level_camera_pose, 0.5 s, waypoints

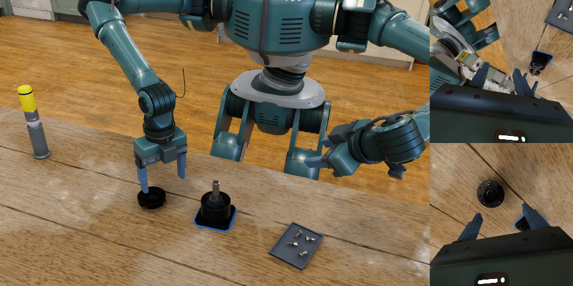R -115 599 758, 0 100 0, 82 0 57, 86. L 222 478 701, -38 60 70, -65 36 -67, 52. Base. Camera 676, 1 55 84, 100 -1 0
R471650440500600500582500557086 L555620425462560570435536433052 B500500500

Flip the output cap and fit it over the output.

R463657443500600500591500541086 B500499500
